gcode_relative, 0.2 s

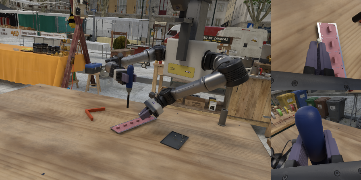R 599 37 292, 27 96 1, 96 -27 0, 31. L 550 94 99, 73 -33 -60, -26 -94 20, 3. Base. Camera 1240 689 501, -69 -66 -28, -71 70 9

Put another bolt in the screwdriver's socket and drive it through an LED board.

T1 G91 G1 X0.0 Y0.0 Z0.0 A0.0 B0.0 C0.0 S0.2
T2 G91 G1 X12.1 Y-22.2 Z-1.1 A6.9 B-5.4 C-6.9 S5.5
